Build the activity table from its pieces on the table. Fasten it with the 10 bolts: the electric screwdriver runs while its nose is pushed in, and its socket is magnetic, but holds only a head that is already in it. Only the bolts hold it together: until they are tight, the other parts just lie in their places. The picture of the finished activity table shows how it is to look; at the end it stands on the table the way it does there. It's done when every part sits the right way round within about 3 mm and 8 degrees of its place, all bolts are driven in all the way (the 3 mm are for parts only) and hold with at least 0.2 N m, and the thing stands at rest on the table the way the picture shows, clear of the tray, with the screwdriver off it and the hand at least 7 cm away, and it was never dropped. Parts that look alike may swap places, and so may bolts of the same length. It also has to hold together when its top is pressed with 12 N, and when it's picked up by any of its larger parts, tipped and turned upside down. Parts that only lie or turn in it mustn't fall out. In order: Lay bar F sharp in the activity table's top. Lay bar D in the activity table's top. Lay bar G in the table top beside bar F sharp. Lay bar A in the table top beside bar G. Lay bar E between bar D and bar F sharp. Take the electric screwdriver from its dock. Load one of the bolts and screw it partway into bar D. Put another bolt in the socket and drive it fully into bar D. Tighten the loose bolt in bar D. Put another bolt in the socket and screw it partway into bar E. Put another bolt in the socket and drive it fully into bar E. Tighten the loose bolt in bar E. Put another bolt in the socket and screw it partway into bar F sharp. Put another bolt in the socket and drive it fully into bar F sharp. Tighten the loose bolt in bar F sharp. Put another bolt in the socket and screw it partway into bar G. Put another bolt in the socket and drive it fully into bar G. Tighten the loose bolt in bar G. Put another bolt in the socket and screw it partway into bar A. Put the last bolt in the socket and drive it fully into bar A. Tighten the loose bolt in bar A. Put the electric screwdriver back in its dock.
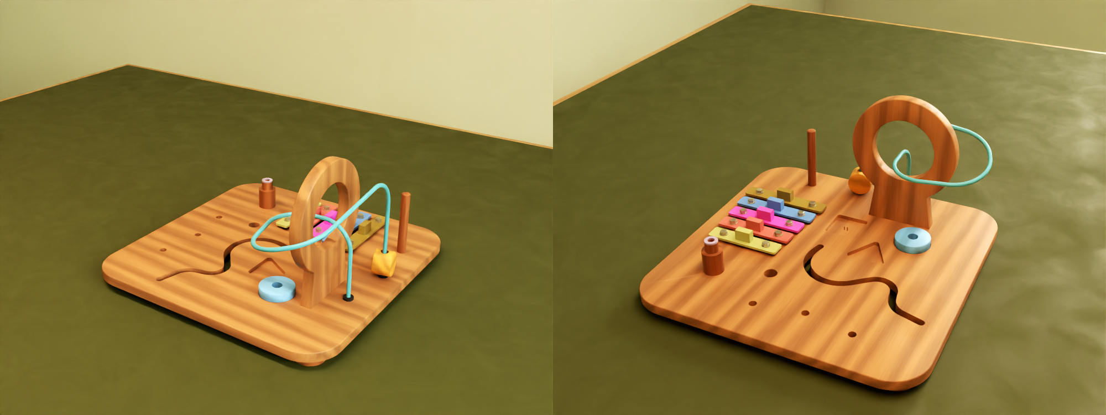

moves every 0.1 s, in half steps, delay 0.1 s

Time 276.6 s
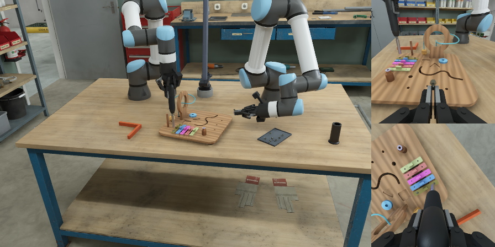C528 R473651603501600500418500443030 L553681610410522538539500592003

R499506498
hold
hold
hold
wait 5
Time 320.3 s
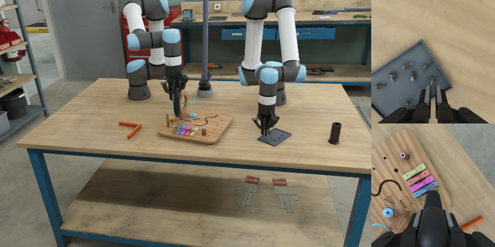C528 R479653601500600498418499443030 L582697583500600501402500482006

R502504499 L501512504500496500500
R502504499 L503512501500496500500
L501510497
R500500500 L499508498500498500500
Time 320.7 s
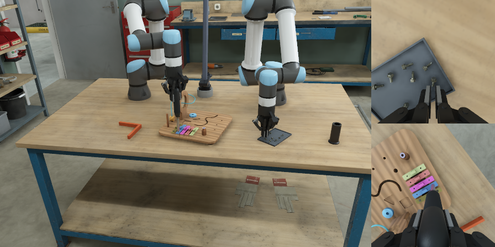C528 R479654601500600498418499443030 L582699583501600501402501479006

R500502500 L499508498
L499506498
L500506500
hold
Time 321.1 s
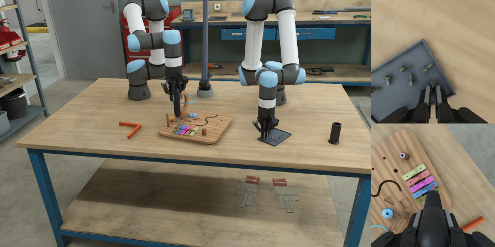C528 R479654601500600498418499443030 L582701583501600501402501478006

L500502500
hold
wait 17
R500504500 L500500500500500500494
R500506500
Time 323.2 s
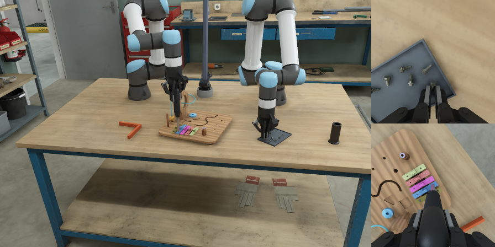C528 R479654601500600498418499443030 L582701583501600501402501478006

R500508500
R500508500
R500508500
R500508500
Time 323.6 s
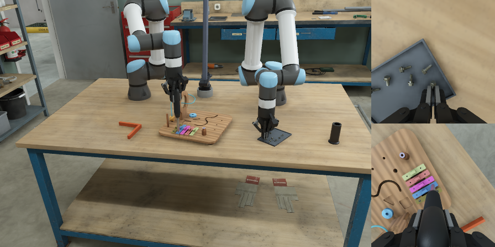C528 R479655601500600498418499443030 L582701583501600501402501478003

hold
hold
hold
R500508500
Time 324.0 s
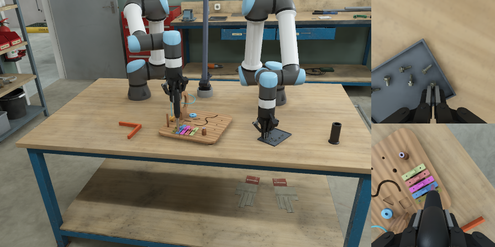C528 R479655601500600498418499443030 L582701583501600501402501478003

hold
hold
hold
hold
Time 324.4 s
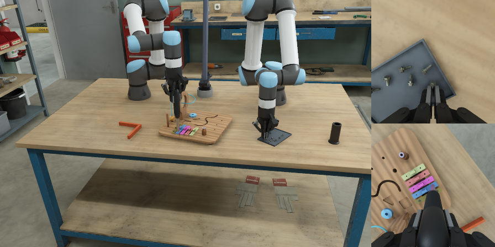C528 R479655600500600499418499443030 L582701583501600501402501478003

hold
hold
hold
hold
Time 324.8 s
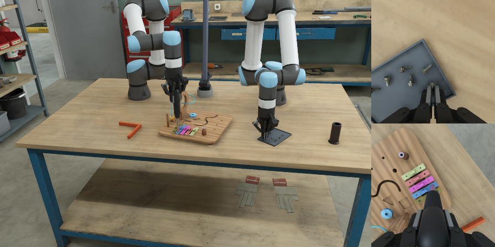C528 R479655600500600499418499443030 L582701583501600501402501478003

R501504502
R501500502
R500498500
R500498500
